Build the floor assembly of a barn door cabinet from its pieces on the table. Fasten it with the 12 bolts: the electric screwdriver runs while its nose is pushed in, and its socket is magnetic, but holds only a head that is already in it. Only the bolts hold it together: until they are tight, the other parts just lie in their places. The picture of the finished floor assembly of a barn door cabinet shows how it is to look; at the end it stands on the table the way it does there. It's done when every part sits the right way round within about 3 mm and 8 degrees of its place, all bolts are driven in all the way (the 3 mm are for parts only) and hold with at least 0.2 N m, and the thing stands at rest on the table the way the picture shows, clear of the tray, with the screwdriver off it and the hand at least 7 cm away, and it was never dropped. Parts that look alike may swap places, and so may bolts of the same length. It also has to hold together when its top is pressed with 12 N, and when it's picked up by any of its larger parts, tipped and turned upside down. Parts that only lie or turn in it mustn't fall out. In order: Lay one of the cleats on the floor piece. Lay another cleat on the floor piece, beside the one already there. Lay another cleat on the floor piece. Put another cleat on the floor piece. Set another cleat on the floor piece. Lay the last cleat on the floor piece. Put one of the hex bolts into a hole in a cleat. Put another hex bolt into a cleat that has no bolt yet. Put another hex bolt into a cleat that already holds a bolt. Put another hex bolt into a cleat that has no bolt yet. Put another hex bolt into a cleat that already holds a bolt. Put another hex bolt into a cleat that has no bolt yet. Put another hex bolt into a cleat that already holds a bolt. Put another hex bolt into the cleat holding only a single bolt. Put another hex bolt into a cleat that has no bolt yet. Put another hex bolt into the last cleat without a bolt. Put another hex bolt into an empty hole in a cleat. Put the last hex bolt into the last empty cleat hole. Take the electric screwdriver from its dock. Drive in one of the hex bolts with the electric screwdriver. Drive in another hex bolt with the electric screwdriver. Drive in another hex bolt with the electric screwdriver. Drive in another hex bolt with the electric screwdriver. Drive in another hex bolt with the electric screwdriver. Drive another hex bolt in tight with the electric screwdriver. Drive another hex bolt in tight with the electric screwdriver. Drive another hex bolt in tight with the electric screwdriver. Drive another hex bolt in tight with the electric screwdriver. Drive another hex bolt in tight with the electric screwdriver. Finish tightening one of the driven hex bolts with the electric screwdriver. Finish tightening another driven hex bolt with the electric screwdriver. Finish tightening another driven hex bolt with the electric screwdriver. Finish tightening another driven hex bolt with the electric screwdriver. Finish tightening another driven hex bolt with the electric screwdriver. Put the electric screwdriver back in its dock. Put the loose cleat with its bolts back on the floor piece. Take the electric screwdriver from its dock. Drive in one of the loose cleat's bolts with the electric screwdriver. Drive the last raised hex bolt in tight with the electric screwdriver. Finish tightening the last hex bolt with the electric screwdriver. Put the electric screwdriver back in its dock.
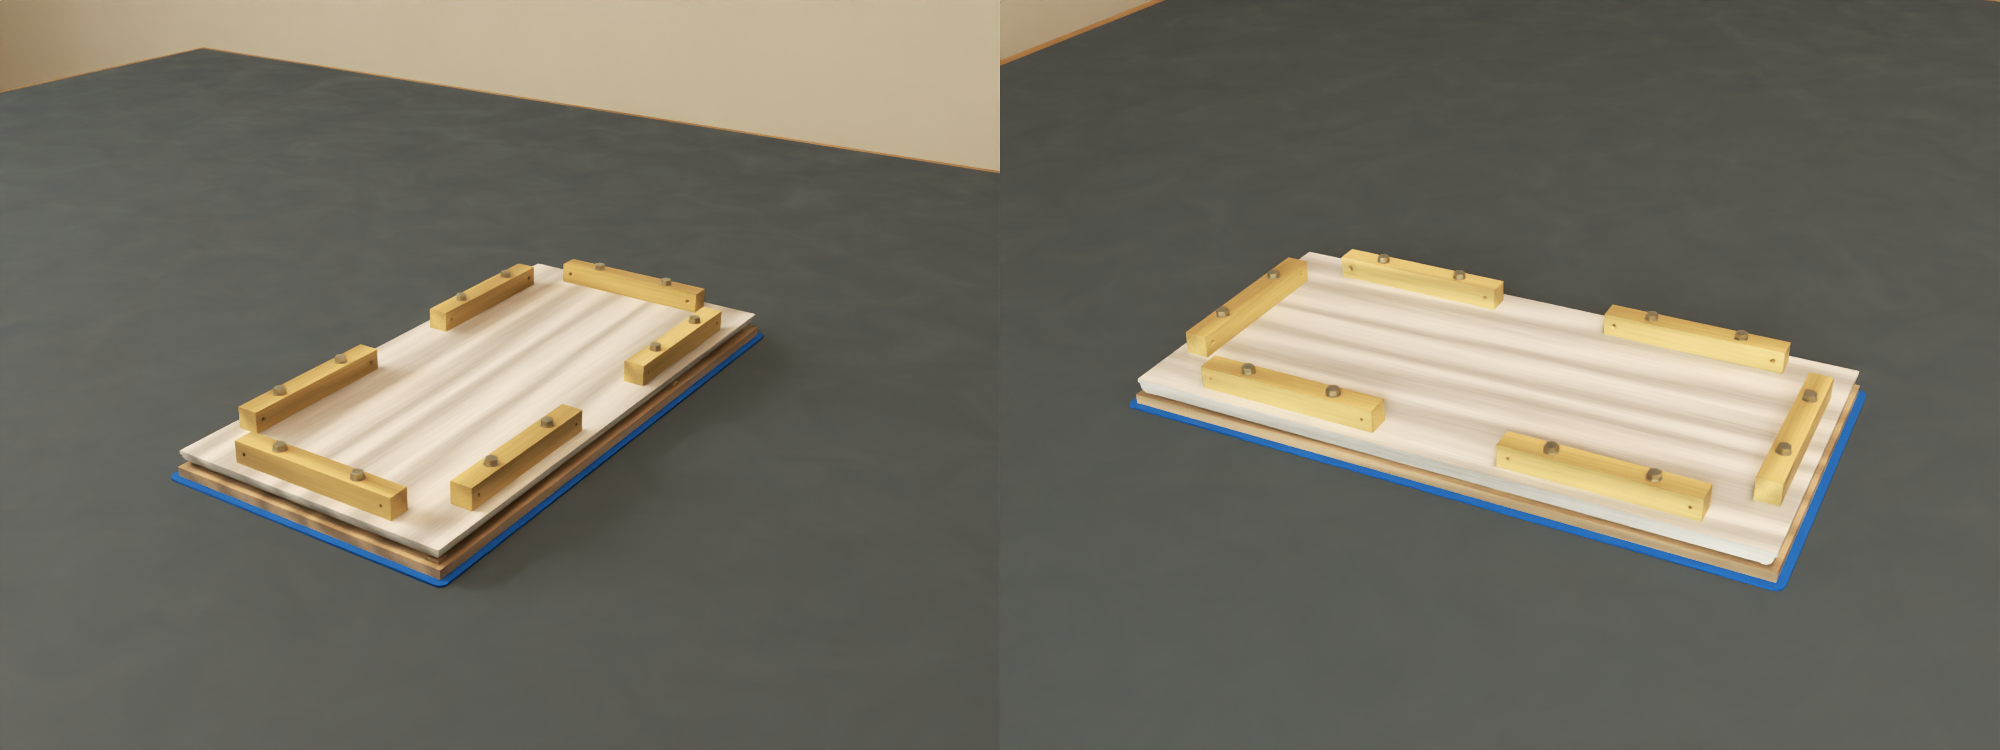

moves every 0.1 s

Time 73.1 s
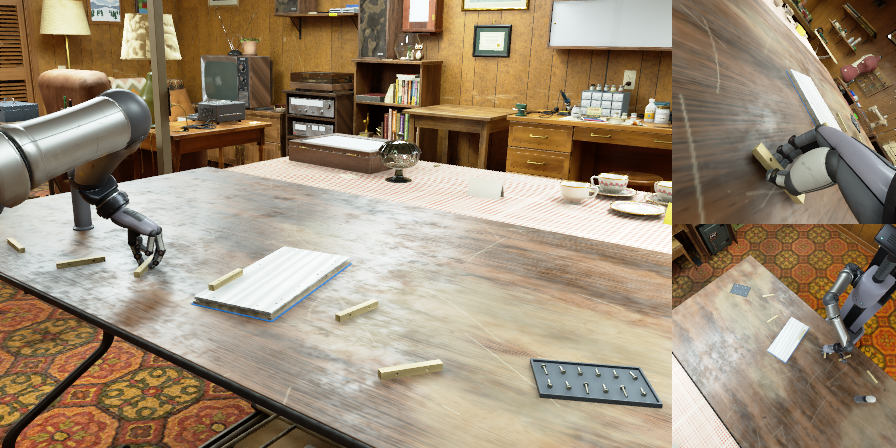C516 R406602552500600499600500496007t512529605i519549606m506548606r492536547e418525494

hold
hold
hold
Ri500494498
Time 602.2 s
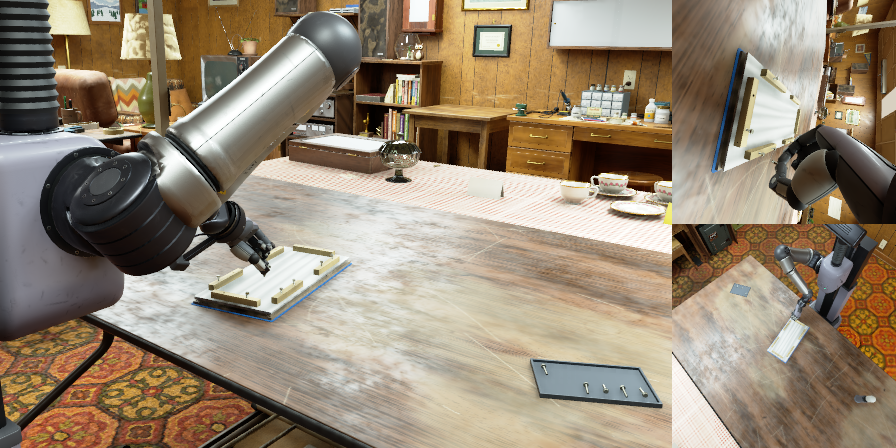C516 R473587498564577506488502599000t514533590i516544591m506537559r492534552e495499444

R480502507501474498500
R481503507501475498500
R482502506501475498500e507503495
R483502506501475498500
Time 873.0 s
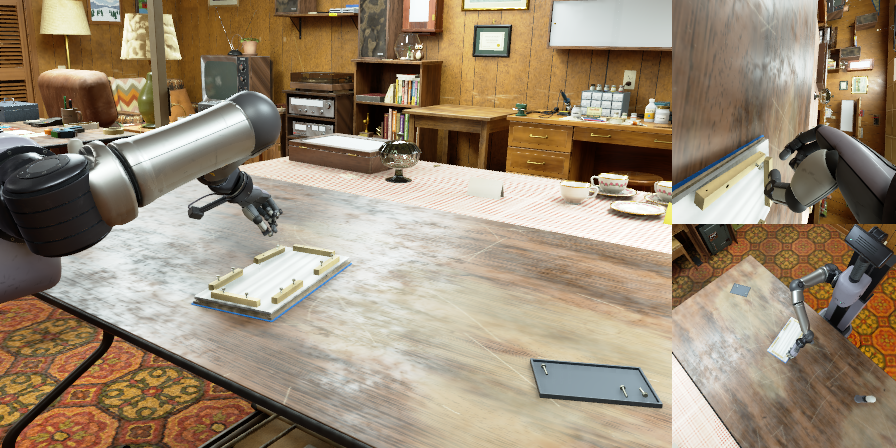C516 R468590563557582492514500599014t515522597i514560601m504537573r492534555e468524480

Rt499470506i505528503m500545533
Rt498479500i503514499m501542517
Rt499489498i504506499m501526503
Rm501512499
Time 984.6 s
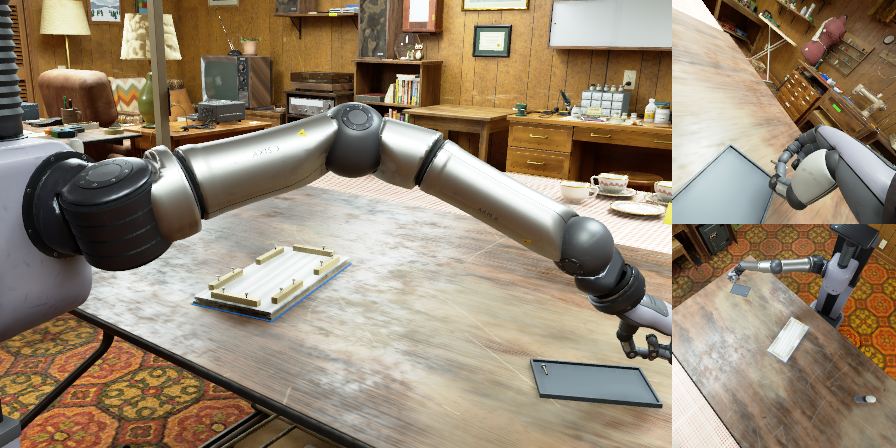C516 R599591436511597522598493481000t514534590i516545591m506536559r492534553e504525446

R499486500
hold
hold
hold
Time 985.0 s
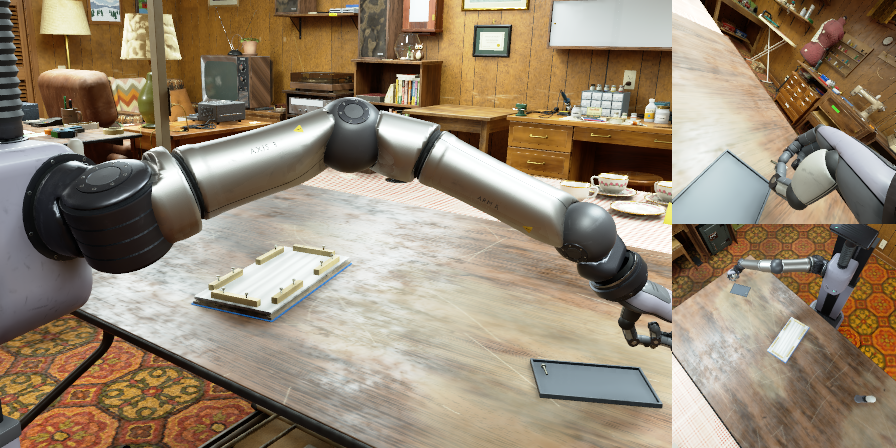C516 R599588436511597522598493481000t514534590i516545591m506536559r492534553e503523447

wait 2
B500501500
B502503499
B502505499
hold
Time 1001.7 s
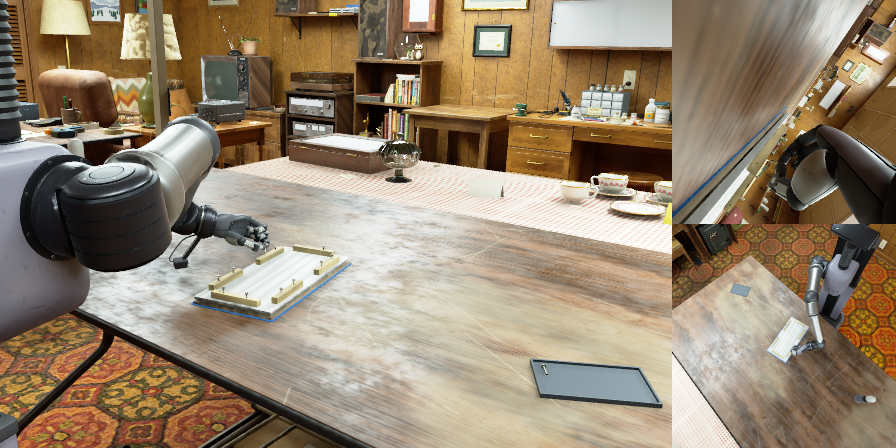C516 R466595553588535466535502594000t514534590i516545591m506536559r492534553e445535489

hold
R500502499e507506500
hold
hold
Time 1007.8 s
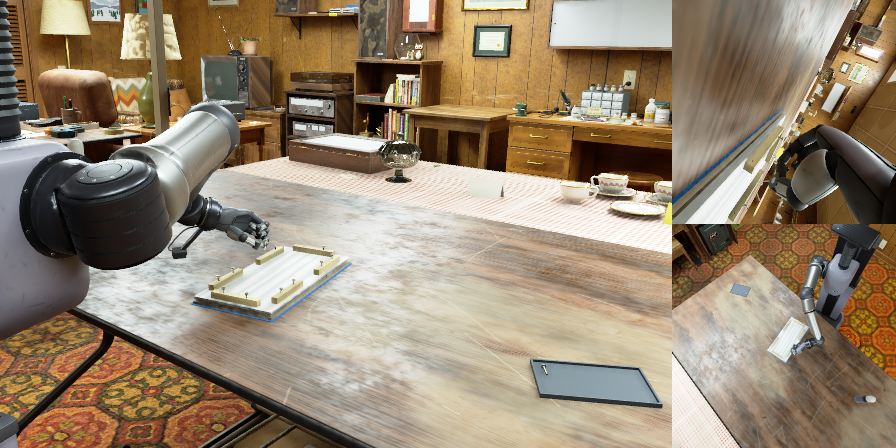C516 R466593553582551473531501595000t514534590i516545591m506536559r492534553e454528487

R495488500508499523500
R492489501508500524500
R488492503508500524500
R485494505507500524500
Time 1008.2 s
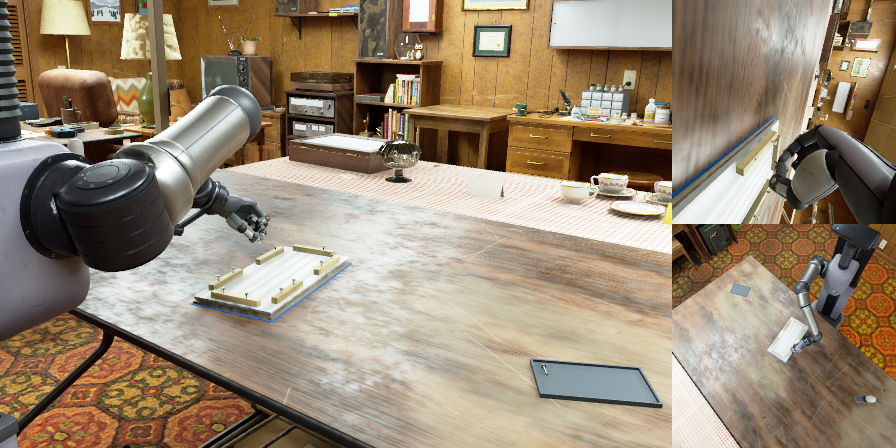C516 R464591553567571479530500595000t514534590i516545591m506536559r492534553e462522483

R483496506507500524500e521498492
R482497506507500524500
R481497506507500524500
R480498506508500524500
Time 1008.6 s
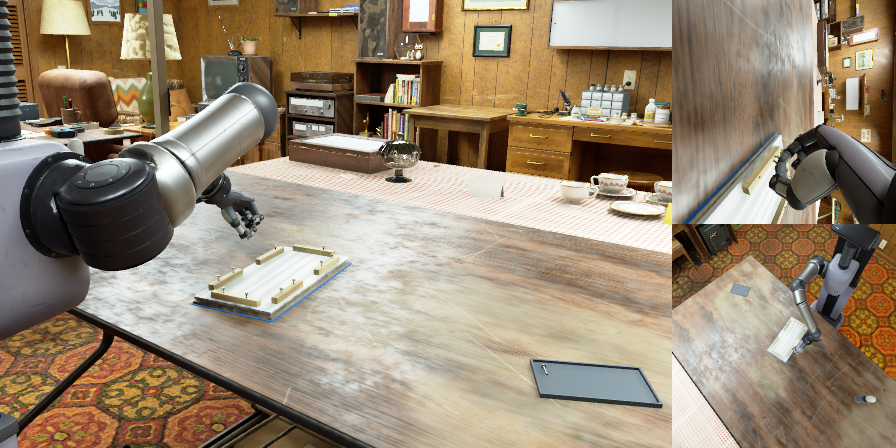C516 R458591555549586484530500595000t514534590i516545591m506536559r492534553e468522480

R480498507508500523500
R482501506508500523500
R484505505507500524500e520511492
R488510503507500524500
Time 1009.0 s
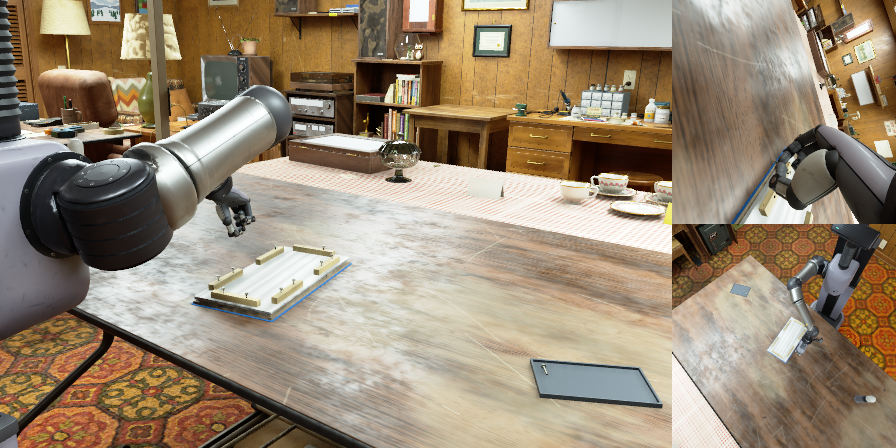C516 R451591558523597493530500595000t514534590i516545591m506536559r492534553e473523478

R492516501507500524500
R495520500507500524500
R497523500507500523500
R498523500507500522500
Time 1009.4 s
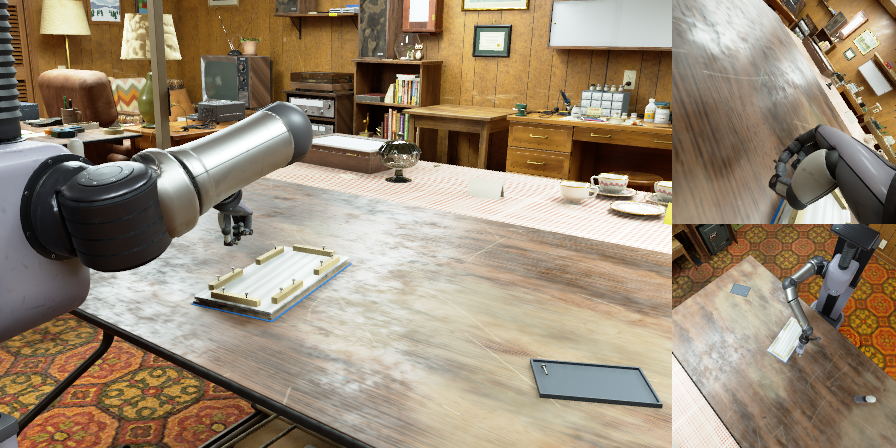C516 R448597559497600500530500595000t514534590i516545591m506536559r492534553e481528475

R498522500506500519500e520525490
R499519500505500515500
R499516500503500510500
R500513499
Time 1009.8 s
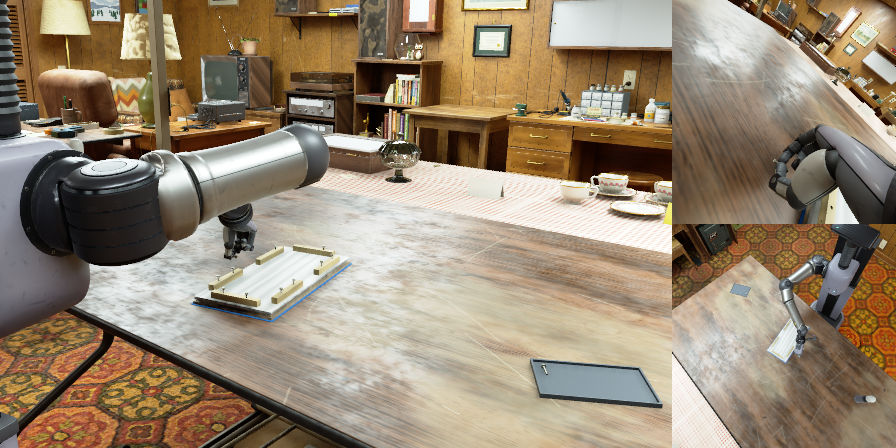C516 R447603559480598506530500595000t514534590i516545591m506536559r492534553e486535472

R499508500501500502500
R499504500
hold
hold
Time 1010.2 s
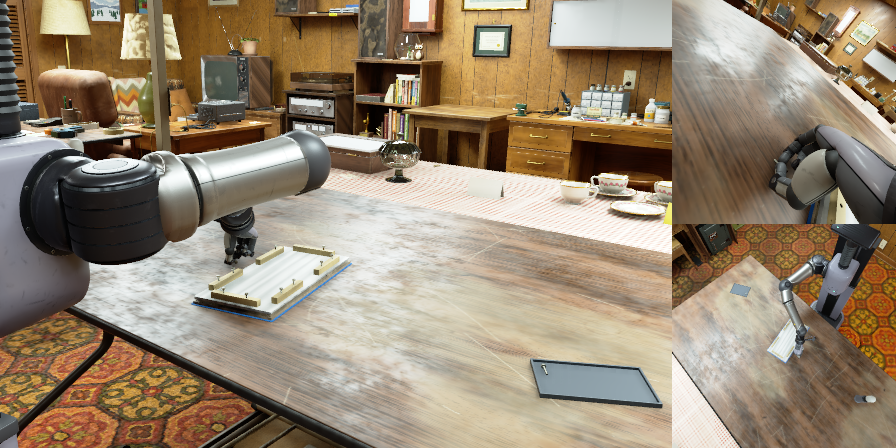C516 R447606559478597507530500595000t514534590i516545591m506536559r492534553e486537472

hold
hold
hold
hold
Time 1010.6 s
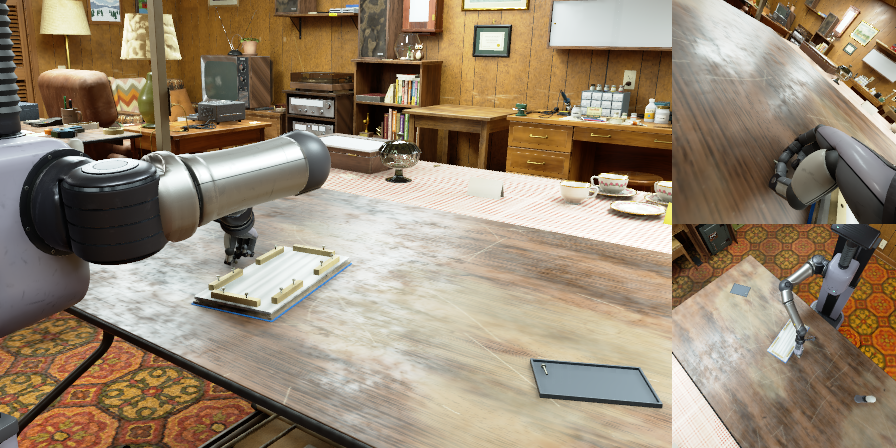C516 R447606559478597507530500595000t514534590i516545591m506536559r492534553e486537472

hold
Rt500499500i500501500m500500501
Rt500497501i499503501m499500503r500500502
Ri499504501r500500503
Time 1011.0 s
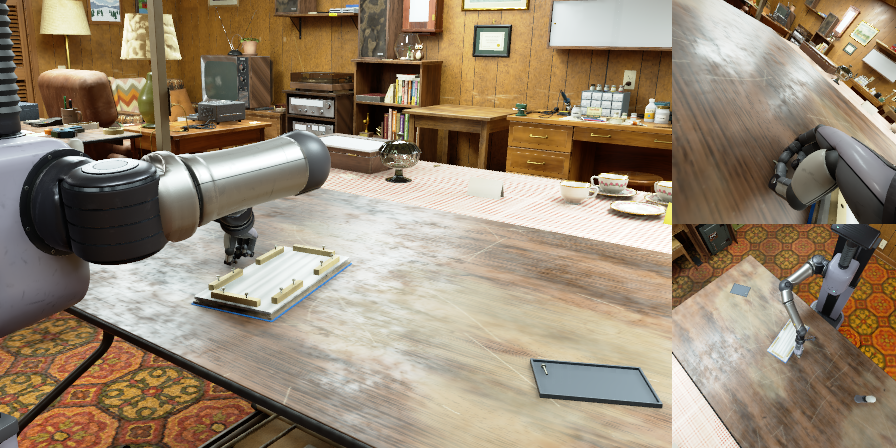C516 R447606559478597507530500595000t514533590i516546591m506536559r492534553e486537472

Rt500497501
Ri500501500m500500501
Rt500499500
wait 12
R500500499
hold
R501501499
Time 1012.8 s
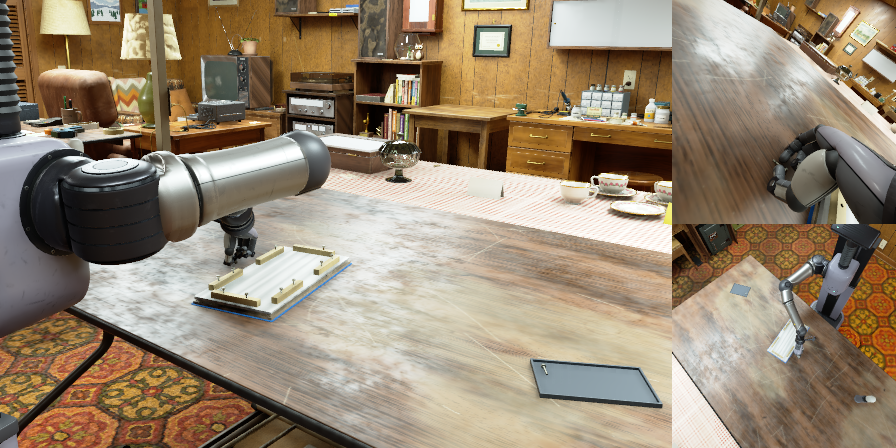C516 R447606559478597507530500595000t514530590i515549592m505536562r492534556e486537472

hold
Rt500505500i500495500
hold
Ri501495500
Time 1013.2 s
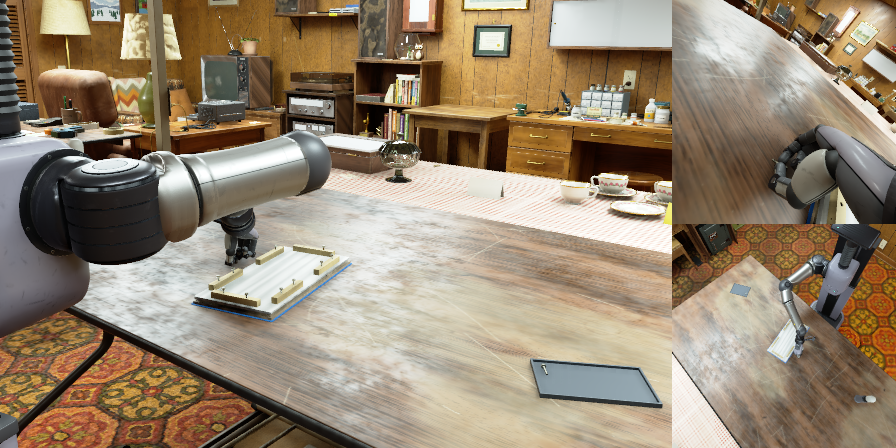C516 R447606559478597507530500595000t515534590i516545592m505536562r492534556e486537472

Rt500501500i500498500
Rt500500499i500498499m500500499r500500499
Rm500500498r500500498
hold
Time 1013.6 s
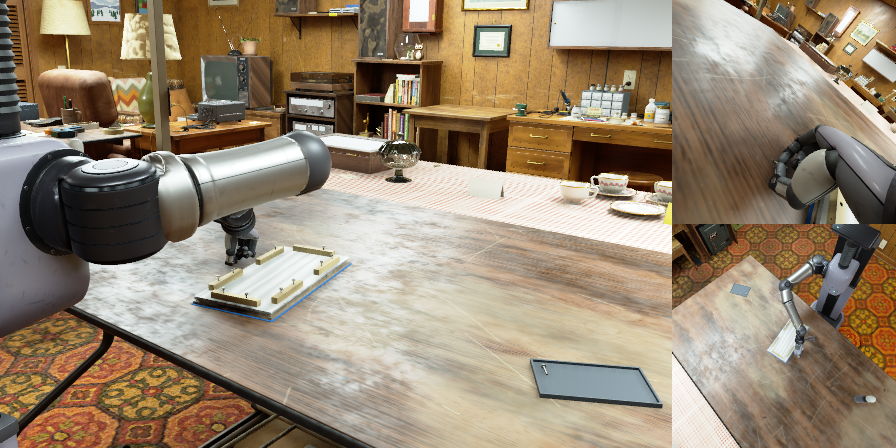C516 R448606559478597507530500595000t515533590i516545592m505536561r492534554e486537472

Ri500499499m500500498r500500498
hold
hold
hold
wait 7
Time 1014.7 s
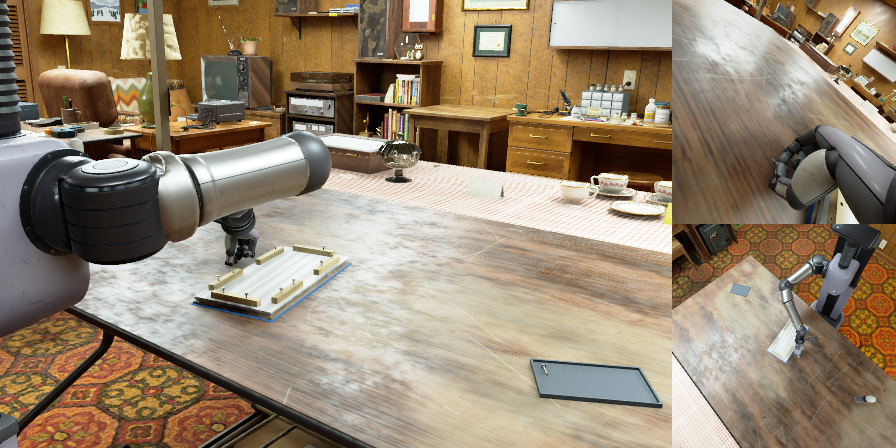C516 R448606559478597507530500595000t515533590i516545591m505536559r492534553e486537472

R500498499
R500496499
R500491499499500498500
R501484500498500494500
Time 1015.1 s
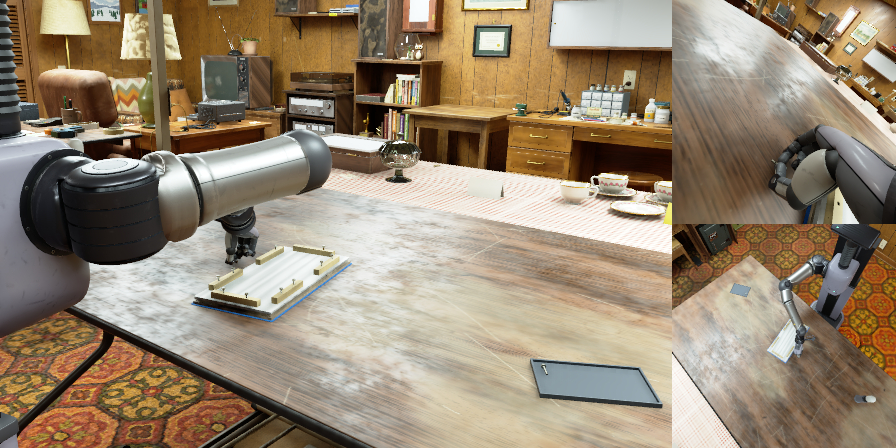C516 R448605559478597506530500595000t515533590i516544591m505536559r492534553e486536472

R502477500497500489500
R503471499495500484500
R506470497493500480500
R509472496492500477500
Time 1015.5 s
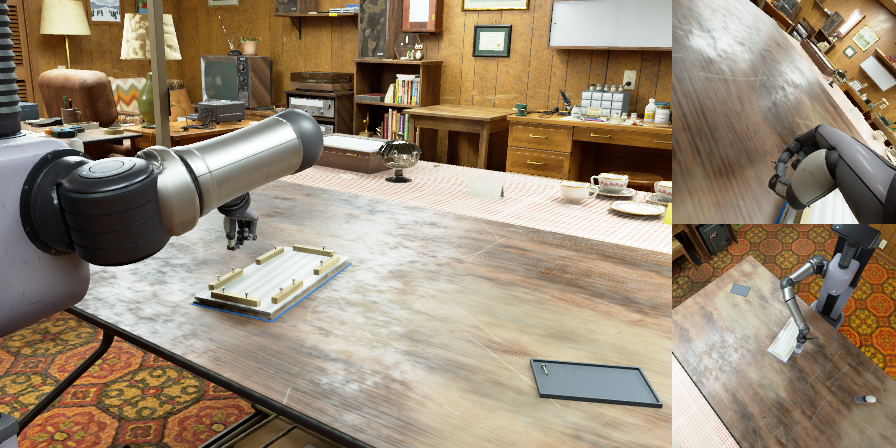C516 R450597558495600501530501595000t515533590i516544591m505536559r492534553e483530474

R512476495492500476500e483479507
R515481494492500476500
R517486493491500476500
R518490492491500476500
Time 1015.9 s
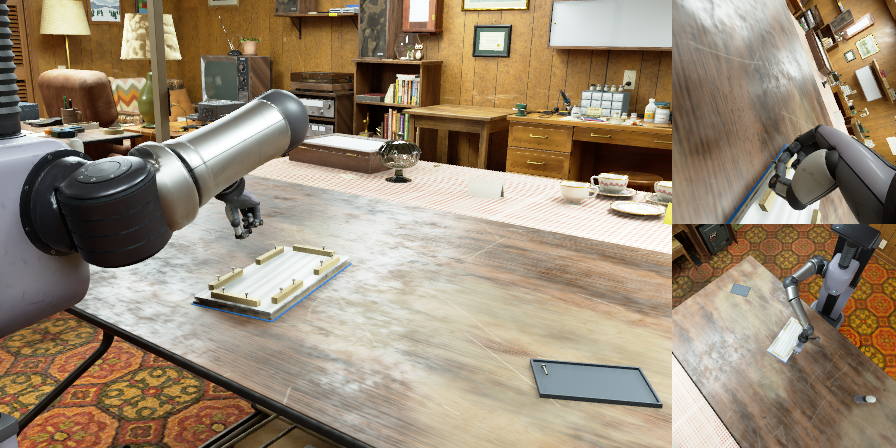C516 R456591556520598492530502595000t515533590i516544591m505536559r492534553e478523476

R519495492491500475500
R519499492492500475500
R518503493492500475500
R516505494492501476500e480503511
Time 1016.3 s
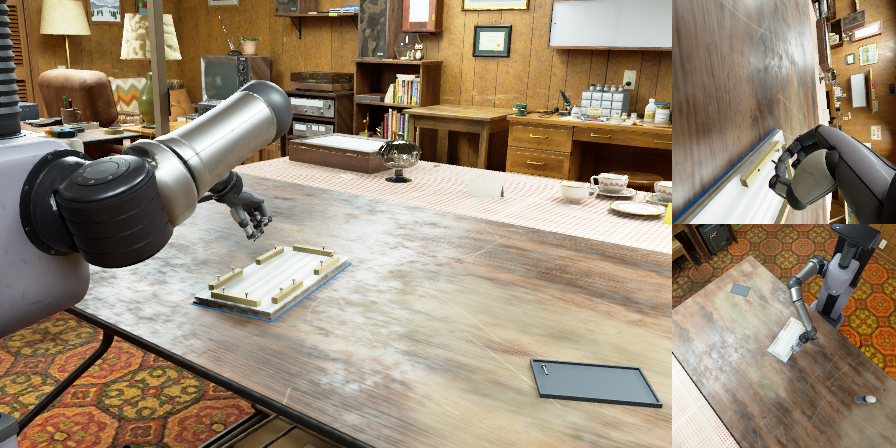C516 R463591554545588483531502595000t515533590i516544591m505536559r492534553e472521478

R512507495492501476500
R509509496492501477500t501501500
R505509497494500480500
R502507498495500484500
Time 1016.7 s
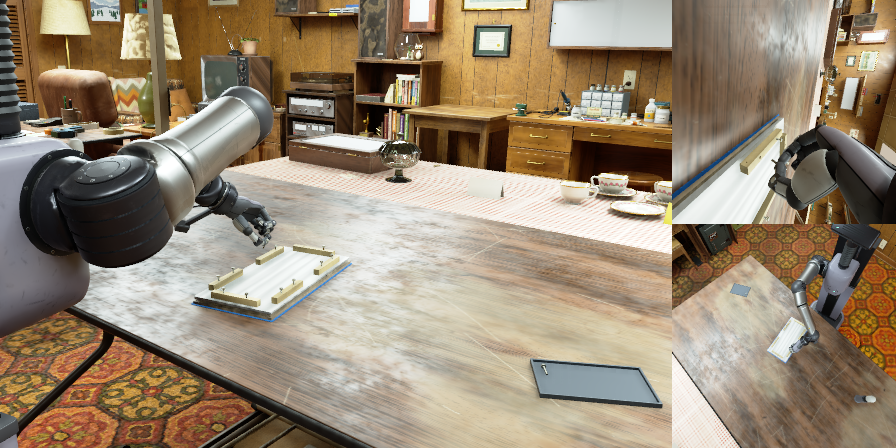C516 R466593552564573476532503595000t515533590i516544591m505536559r492534553e465523482

R500505499497500489500
hold
hold
hold
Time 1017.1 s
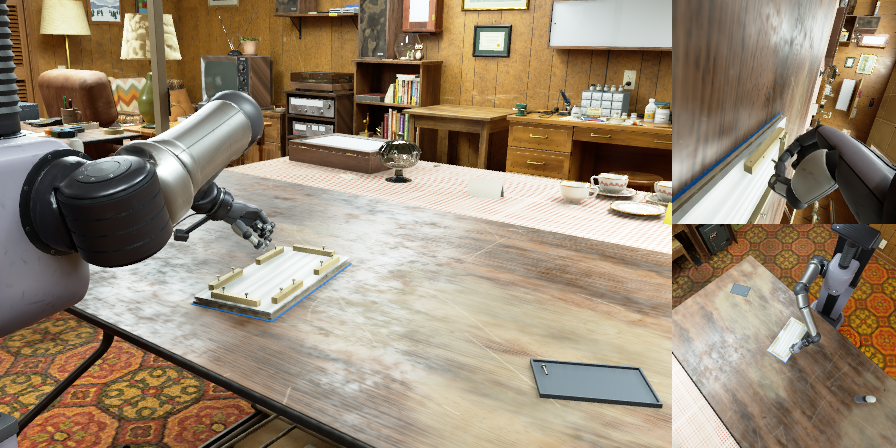C516 R467594552569568475532503595000t515533590i516544591m505536559r492534553e462525484

hold
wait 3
Rt500501499
hold
hold
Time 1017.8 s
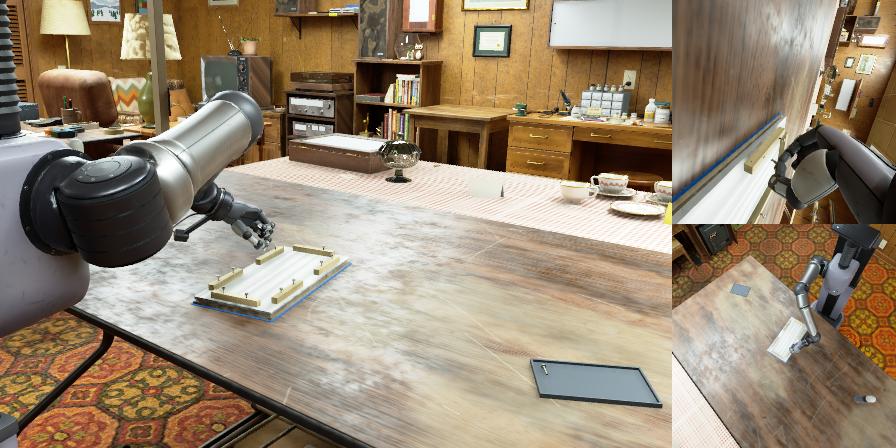C516 R467594552569568475532502595000t515533590i516544591m505536559r492534553e462525484

hold
hold
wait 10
Rt499501500
hold
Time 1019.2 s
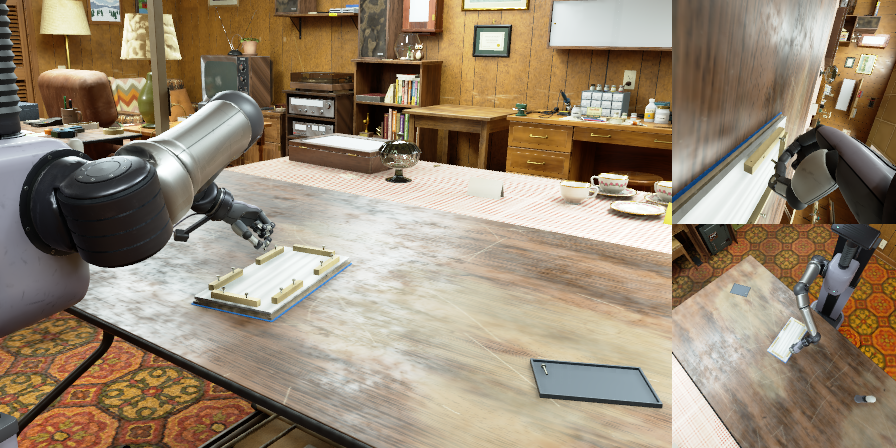C516 R467594552569568475532502595000t515533590i516544591m505536559r492534553e462525484

hold
hold
hold
Ri500499500
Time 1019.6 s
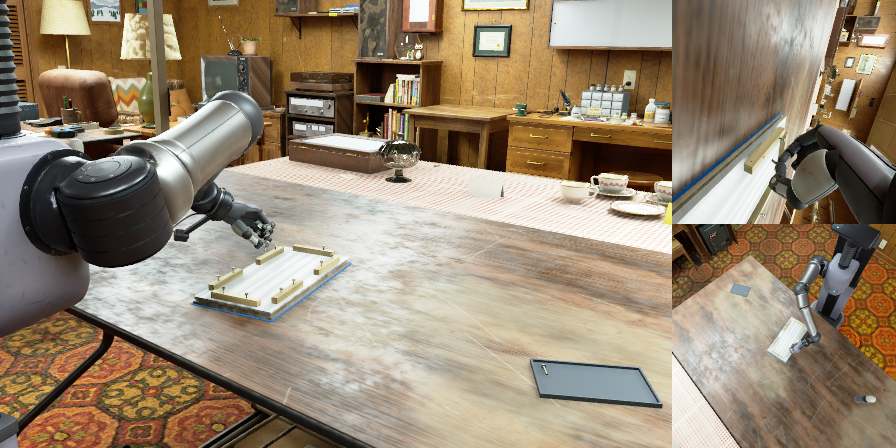C516 R467594552569568475532502595000t514534590i516544591m505536559r492534553e462525484

hold
hold
R499499499499500498500t501501499
R499501500497500492500
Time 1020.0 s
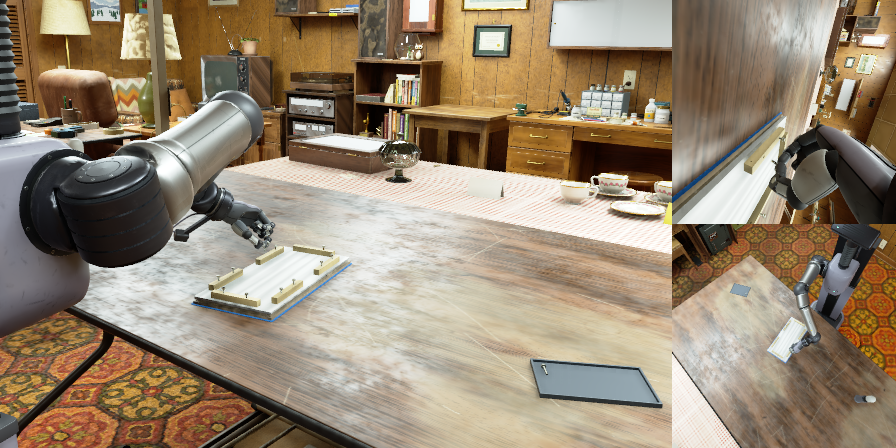C516 R467594552569568475532503595000t514533590i516544592m505536559r492534553e461525484

R498502500494501485500
R496502501493501480500
R495502501492501477500e469524511
R495502501492501477500
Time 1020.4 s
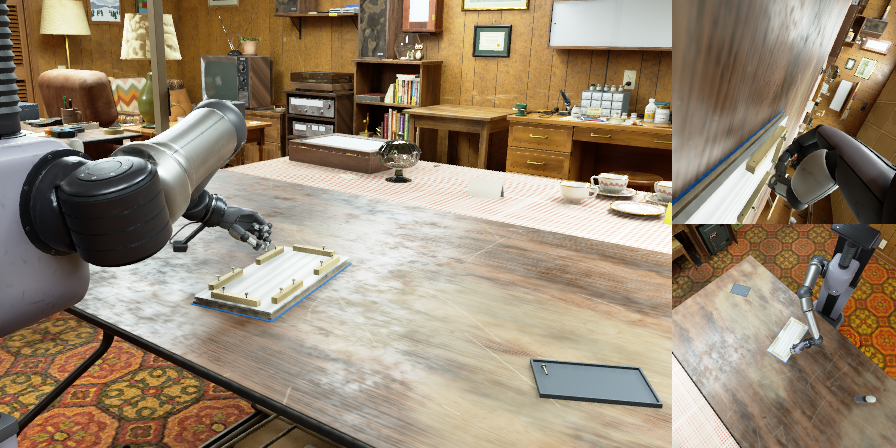C516 R466594552579553470534503594000t515533590i516544592m505536559r492534553e454529487

R496502500493501479500
R497502500495500485500
hold
hold
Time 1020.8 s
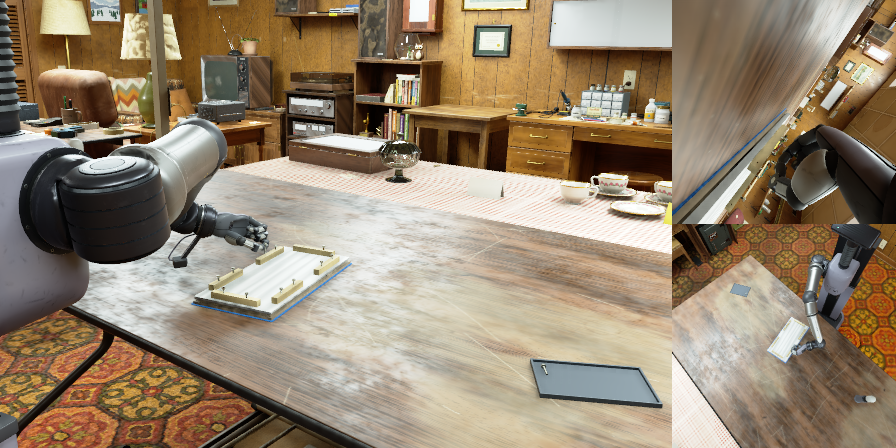C516 R466595552587535466535503594000t515533590i516544592m505536559r492534553e447535489

R500499499
hold
hold
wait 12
Rt500501500
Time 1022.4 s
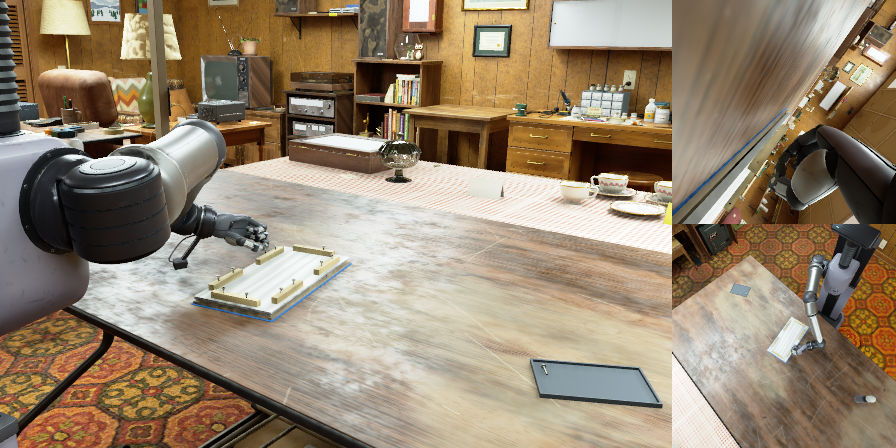C516 R466595552588534466535503594000t515533590i516544592m505536559r492534553e447536489

hold
hold
hold
hold
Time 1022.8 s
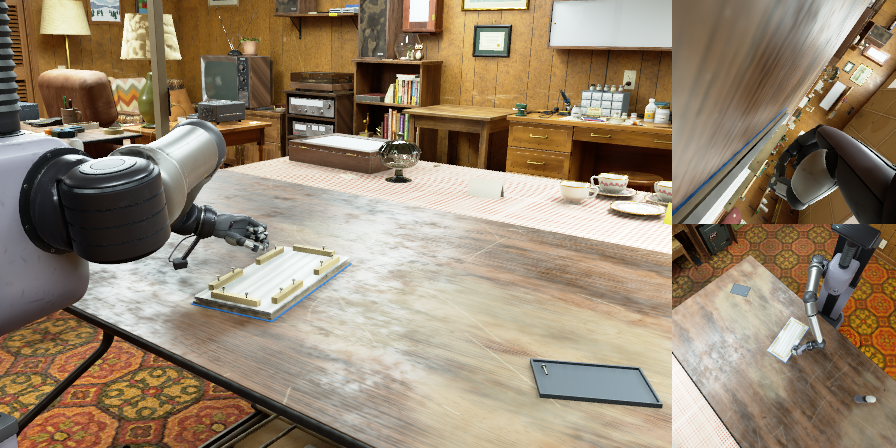C516 R466595552588534466535503594000t515533590i516544592m505536559r492534553e447536489

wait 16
R499500500
R499501500
hold
R500501499
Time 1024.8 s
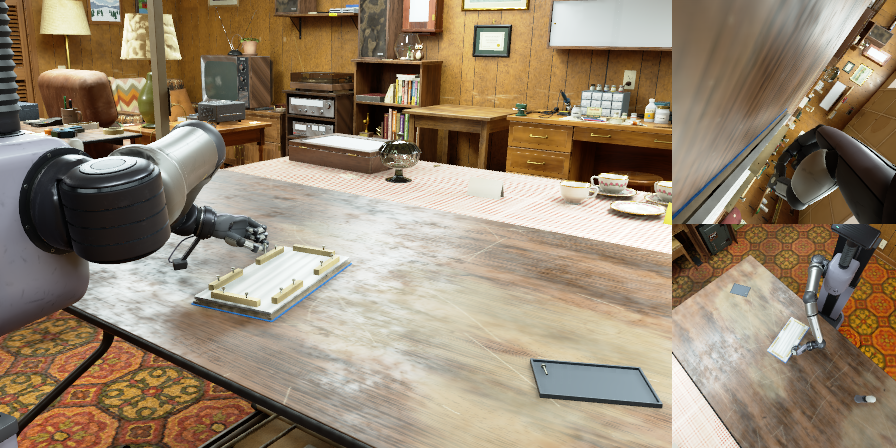C516 R466595552588534466535503594000t515533590i516544592m505536559r492534553e447536489

hold
R500500499
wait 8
R499500500
hold
hold
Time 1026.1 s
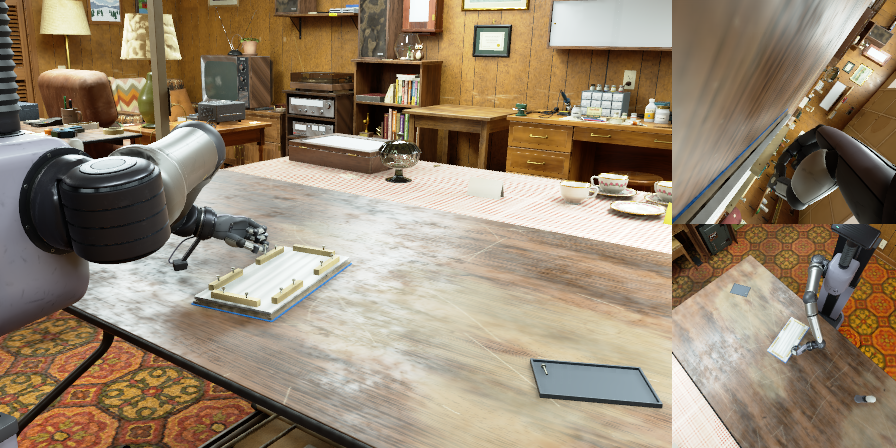C516 R466595552588534466535503594000t515533590i516544592m505536559r492534553e446536489

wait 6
R500500499
R500501499
R500502499
R500502499
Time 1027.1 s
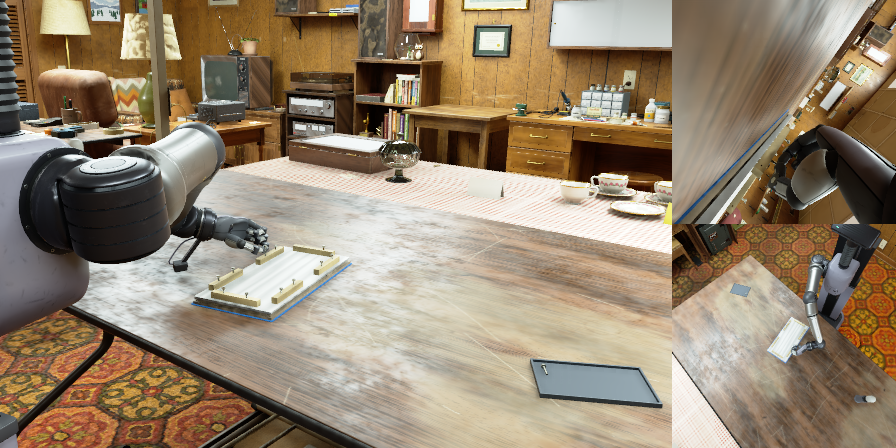C516 R466596552588534466535503594000t515533590i516544592m505536559r492534553e446537489

R499502499
R499502499
hold
hold
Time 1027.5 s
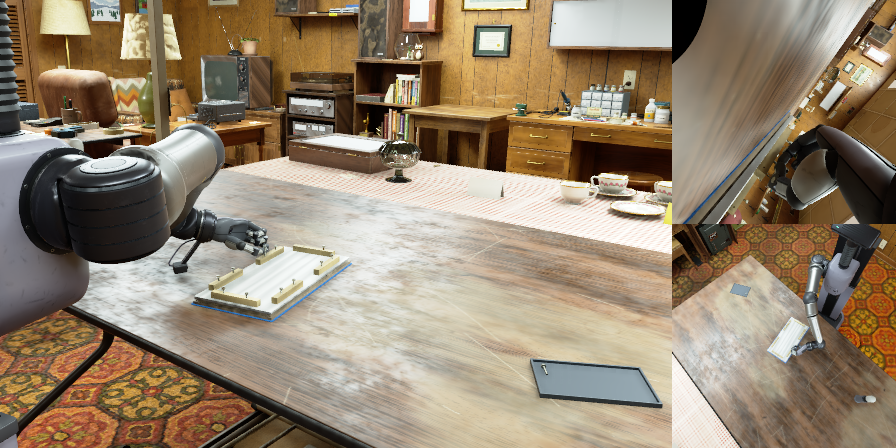C516 R466597552588534466535503594000t515534590i516544592m505536559r492534553e446537489

Ri500499499
hold
hold
hold
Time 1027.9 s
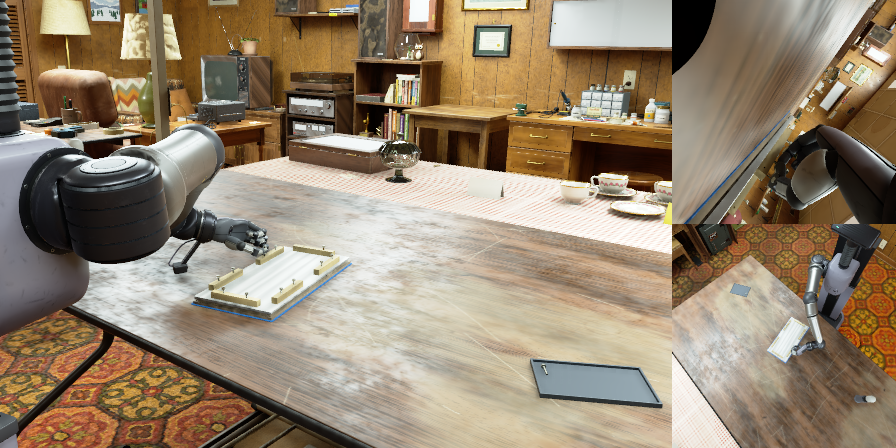C516 R466597552588534466535503594000t515534590i516544591m505536559r492534553e446537489

hold
hold
hold
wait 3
Ri500499500
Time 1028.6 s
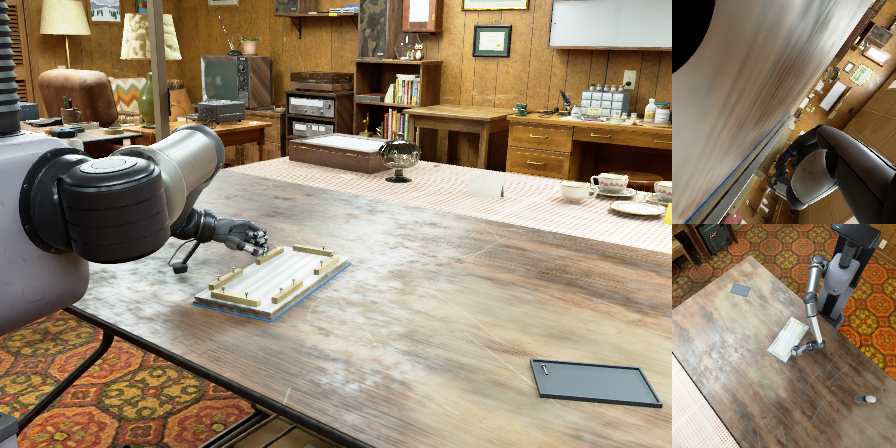C516 R466597552588534466535503594000t515534590i516544591m505536559r492534553e446537489

hold
hold
hold
Rt500502499
hold
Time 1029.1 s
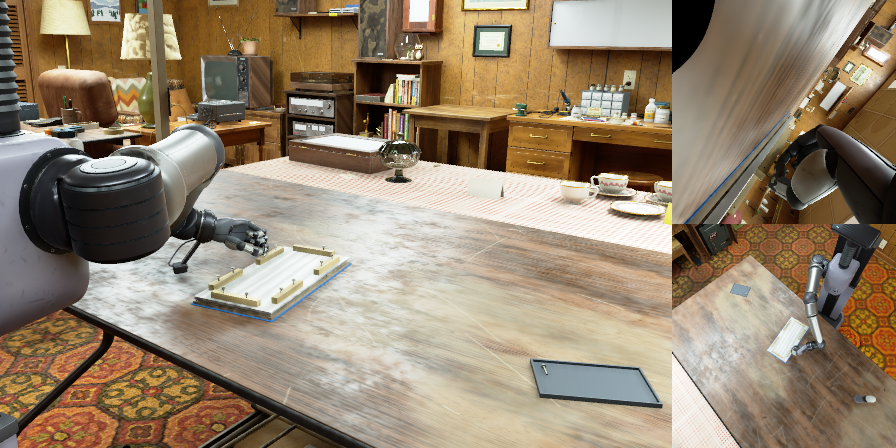C516 R466597552588534466535503594000t515534590i516544592m505536559r492534553e446537489

hold
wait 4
R499498499
R499496500
R499493500502499503500
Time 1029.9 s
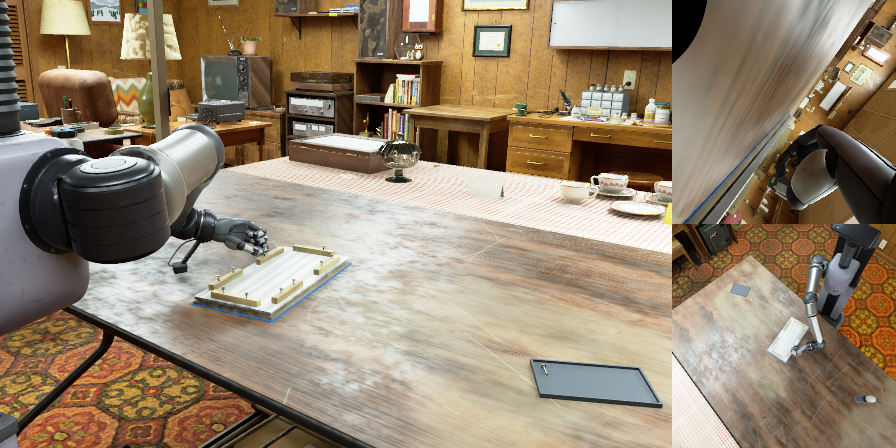C516 R466597552588534467535503594000t515534590i516544592m505536559r492534553e446537489

R500490500503498506500
R501488500505496511500
R500487499507495515500
R499487499508495519500
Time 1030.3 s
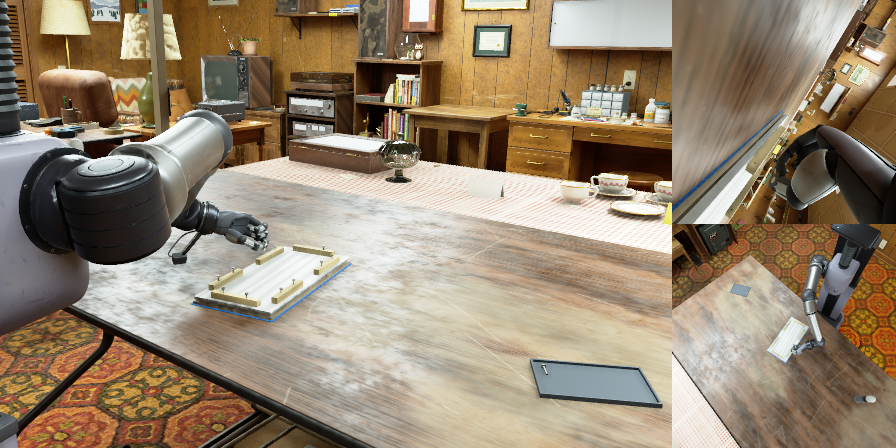C516 R466594553586541470532502595000t515534590i516544592m505536559r492534553e451531488

R497487499509497522500e532474488
R495488500508498523500
R493489501508499524500
R490491503507500524500
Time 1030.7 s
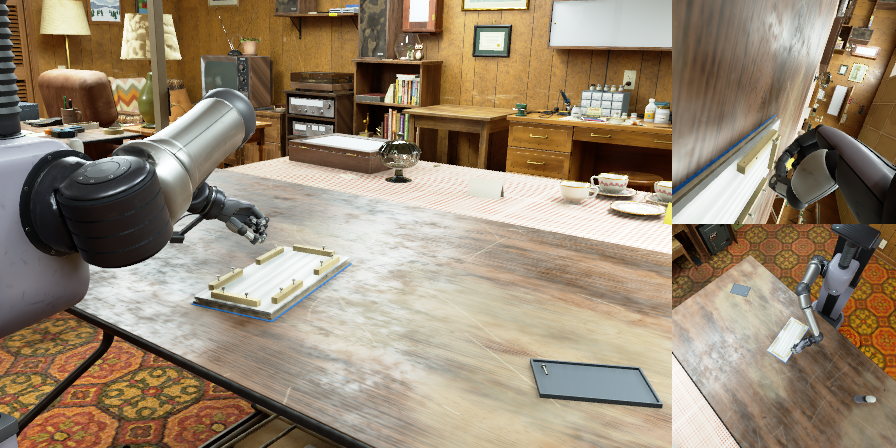C516 R464591553573565479528500596000t515534590i516544592m505536559r492534553e460523484

R487493504507500524500
R484495505507500524500
R481497505507500524500
R480498505507500524500e520502493
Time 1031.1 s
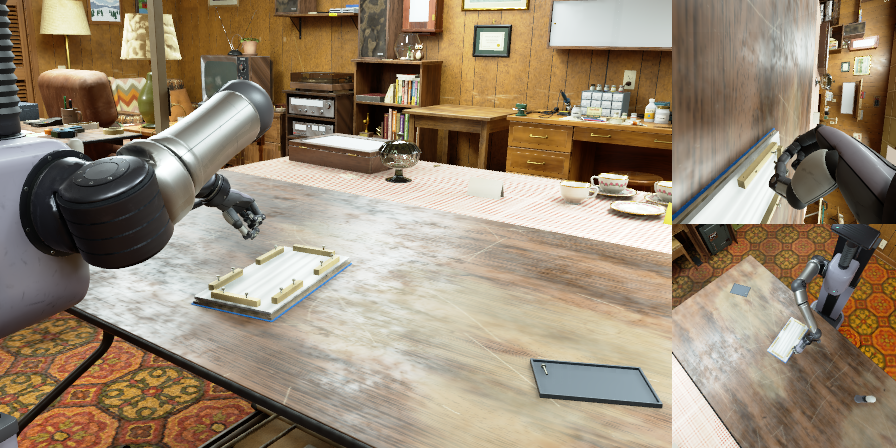C516 R459591555554583484528500596000t515534590i516544592m505536559r492534553e466521481

R479498506507500524500
R480499506507500524500
R482501505507500524500
R484505504507500524500
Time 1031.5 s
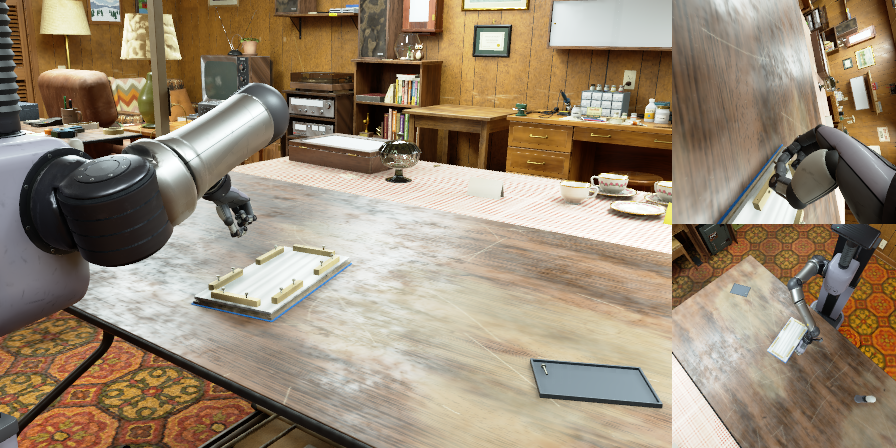C516 R452591557531595491528500596000t515534590i516544592m505536559r492534553e472522479

R488510502507500524500
R492516501507500524500e525518489
R495520501507500524500
R497523501507500524500
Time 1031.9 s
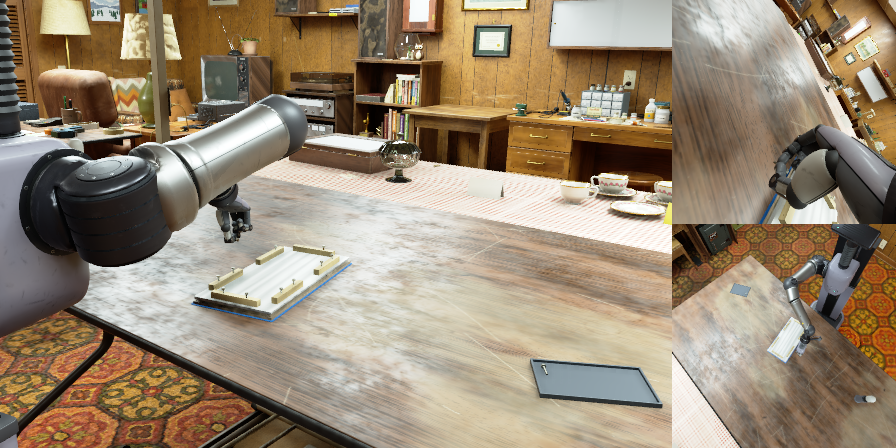C516 R449594558509600498528500596000t515534590i516544592m505536559r492534553e479526476

R498522501506500523500
R498521500506500521500
R498519500505500517500
R499516499
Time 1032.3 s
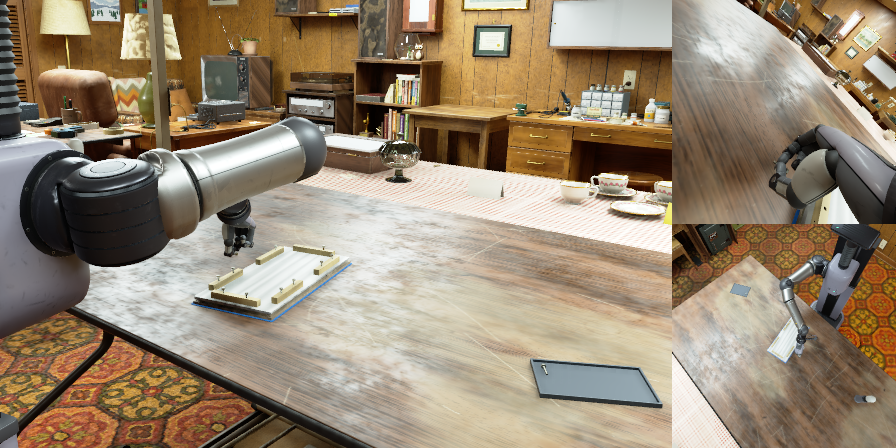C516 R447602559483598505528500596000t515534590i516544592m505536559r492534553e485533473

R499512499502500506500
R499508500
R499505500
hold
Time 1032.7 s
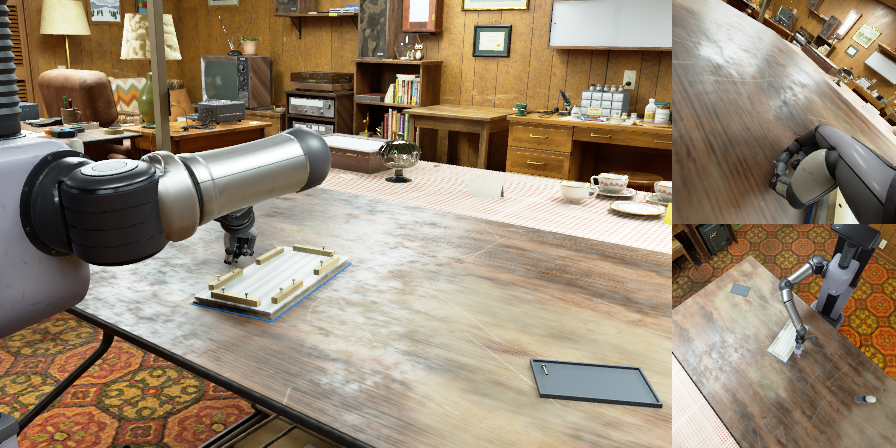C516 R447606559477597507528500596000t515534590i516544592m505536559r492534553e486536472

hold
hold
hold
hold
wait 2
